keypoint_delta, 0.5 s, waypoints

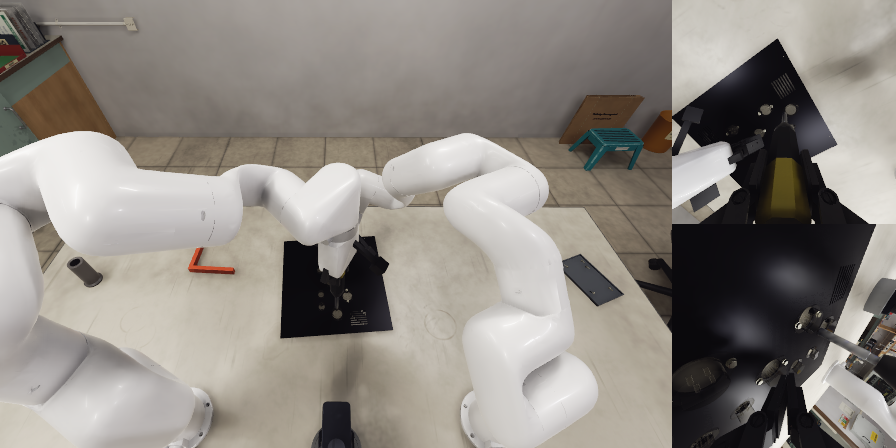R -17 763 499, -32 68 -67, 8 -68 -73, 5. L 4 616 402, 0 100 0, -47 0 -88, 33. Camera 806, 0 75 66, 100 0 0

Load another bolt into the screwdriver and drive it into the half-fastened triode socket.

R500505497500503502501496496 L499492500516500531485500473
